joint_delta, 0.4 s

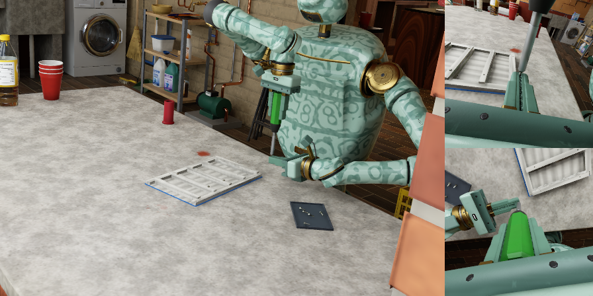R joints 132 2 -98 100 -91 95 -116, 400 61 977, -1 0 -100, -1 -100 0, 31. L joints 46 58 -63 118 -48 39 -104, 400 71 834, 1 -99 -15, -100 -1 0, 2. Torso joints 204. Base. Camera 1642 1023 1415, -69 -64 -34, -70 70 9

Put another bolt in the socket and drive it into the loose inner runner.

R498500499504497496506490 L498500503501504501496499 B500500500
